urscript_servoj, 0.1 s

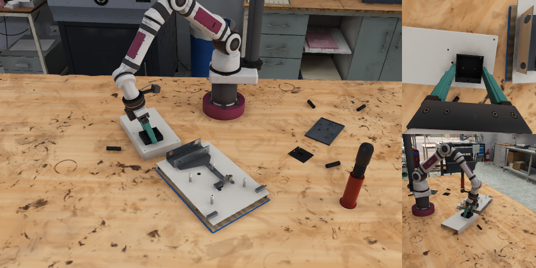R joints 47 44 98 -13 62 -7, 255 -259 51, -14 22 -97, 86 51 0, 61. Camera 1276 -46 815, -80 -3 -60, -4 100 0
servoj([0.8272, 0.7602, 1.7120, -0.2287, 1.0900, -0.1246])
rq_move(62)

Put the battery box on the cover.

servoj([0.8307, 0.7610, 1.7188, -0.2169, 1.0745, -0.1295])
rq_move(30)
